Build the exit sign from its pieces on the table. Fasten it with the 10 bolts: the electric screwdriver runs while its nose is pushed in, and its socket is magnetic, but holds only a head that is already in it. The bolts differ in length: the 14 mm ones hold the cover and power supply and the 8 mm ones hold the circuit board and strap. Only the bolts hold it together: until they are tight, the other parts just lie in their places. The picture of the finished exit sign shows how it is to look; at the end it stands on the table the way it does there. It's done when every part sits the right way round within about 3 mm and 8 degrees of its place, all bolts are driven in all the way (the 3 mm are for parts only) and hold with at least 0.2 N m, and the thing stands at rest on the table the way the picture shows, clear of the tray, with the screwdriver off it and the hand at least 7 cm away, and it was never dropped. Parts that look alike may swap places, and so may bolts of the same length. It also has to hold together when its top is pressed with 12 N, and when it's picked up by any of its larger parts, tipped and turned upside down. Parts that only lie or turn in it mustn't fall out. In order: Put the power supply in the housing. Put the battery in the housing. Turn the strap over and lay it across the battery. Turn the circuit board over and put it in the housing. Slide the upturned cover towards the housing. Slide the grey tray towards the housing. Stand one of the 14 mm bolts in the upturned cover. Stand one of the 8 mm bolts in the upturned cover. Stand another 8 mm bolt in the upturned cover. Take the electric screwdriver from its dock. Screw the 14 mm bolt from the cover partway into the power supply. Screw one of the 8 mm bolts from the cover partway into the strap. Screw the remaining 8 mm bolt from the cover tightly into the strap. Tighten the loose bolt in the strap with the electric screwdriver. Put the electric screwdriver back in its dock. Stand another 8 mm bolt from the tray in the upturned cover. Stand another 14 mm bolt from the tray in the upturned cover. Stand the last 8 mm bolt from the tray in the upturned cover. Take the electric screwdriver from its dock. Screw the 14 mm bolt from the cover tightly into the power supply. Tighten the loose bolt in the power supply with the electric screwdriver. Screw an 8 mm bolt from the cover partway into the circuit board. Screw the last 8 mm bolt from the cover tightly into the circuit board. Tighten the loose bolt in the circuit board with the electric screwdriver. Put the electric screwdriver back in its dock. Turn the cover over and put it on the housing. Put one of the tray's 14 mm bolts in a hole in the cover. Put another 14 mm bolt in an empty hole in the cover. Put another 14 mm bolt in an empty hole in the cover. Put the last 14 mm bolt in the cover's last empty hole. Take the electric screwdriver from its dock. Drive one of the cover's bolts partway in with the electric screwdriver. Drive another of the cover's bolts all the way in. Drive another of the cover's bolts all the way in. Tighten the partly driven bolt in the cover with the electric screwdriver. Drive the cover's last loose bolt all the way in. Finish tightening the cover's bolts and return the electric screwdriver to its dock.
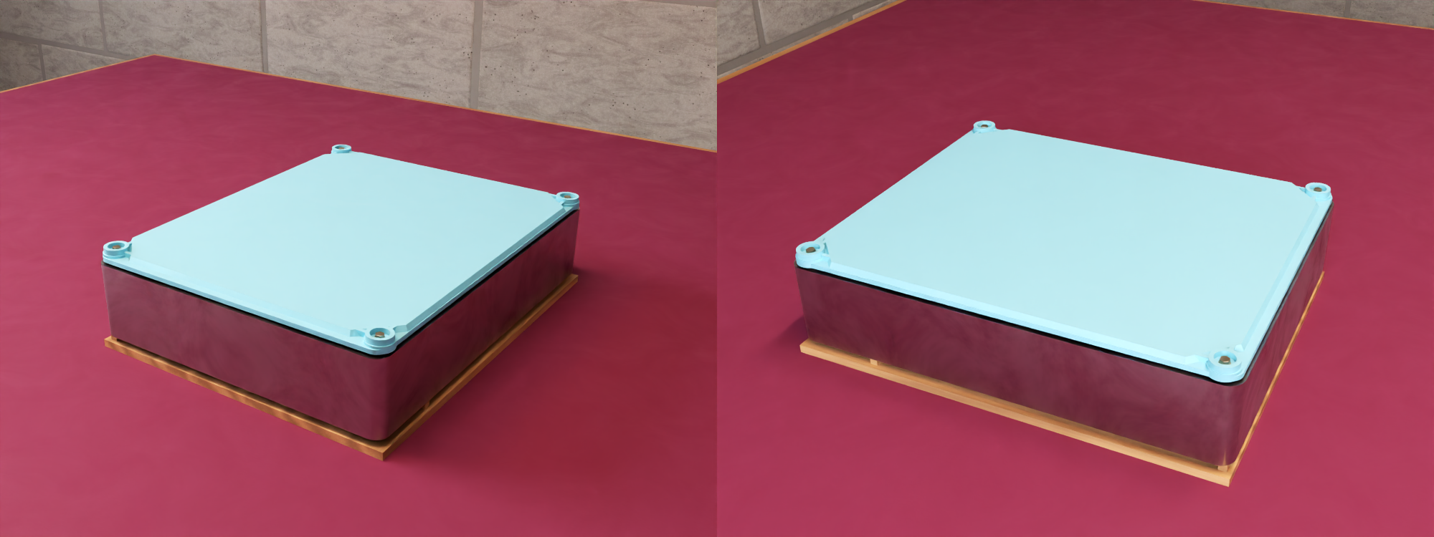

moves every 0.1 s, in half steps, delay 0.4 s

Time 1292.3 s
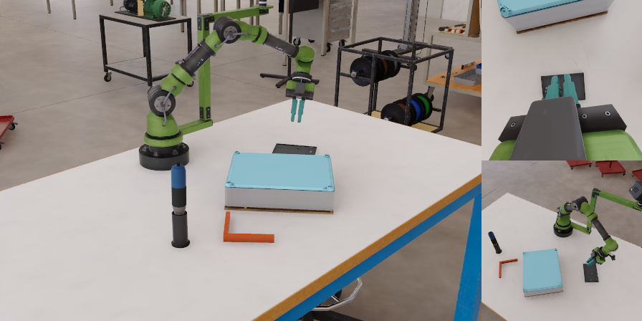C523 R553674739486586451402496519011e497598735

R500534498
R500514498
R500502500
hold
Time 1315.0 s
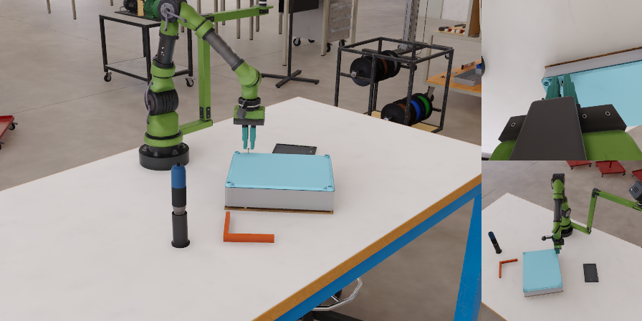C523 R510679692500600500599500489011e452572709

hold
hold
hold
R500500500500500500507
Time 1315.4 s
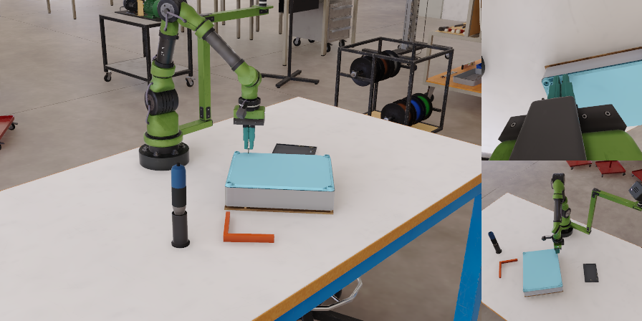C523 R510679692500600500599500489005e452572709

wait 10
R500500500500500500504
R496494501500502500500
R490486502500504500500
R479484505500510500500
R465490508500516500500
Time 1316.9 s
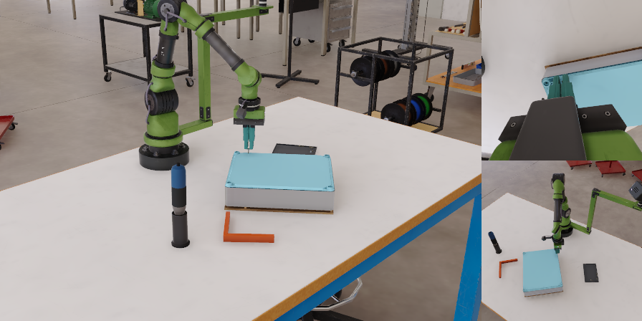C523 R510679692500600500599500489005e452572709

R461498509500518502500
R469502509500516502500
R481502507500510500500
R490502502500504500500
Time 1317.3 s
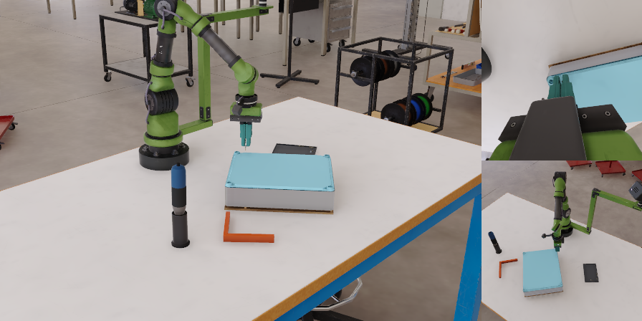C523 R506676693500600500598500482005e448571715

R498500500
hold
hold
hold
